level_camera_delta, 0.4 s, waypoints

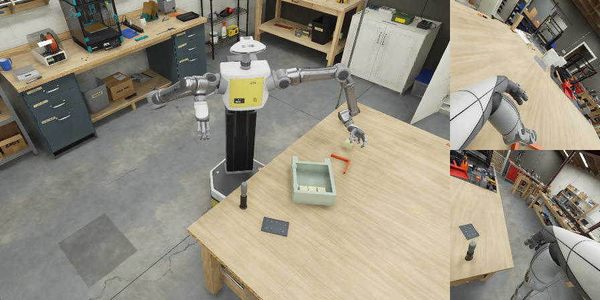R -113 1033 1279, 0 100 0, 9 0 -100, 104, tips 9 -10 133, 25 112 135, 7 113 135, -11 113 131. L 871 1429 1606, -30 25 -92, -93 -30 22, 64, tips 12 -11 134, 26 -91 135, 7 -91 135, -11 -44 71. Base. Camera 1554, -1 68 74, 100 1 0

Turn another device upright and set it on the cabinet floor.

R500500500 L510518572531531463501t500500500i500500500m500499500r500500500 B500500500
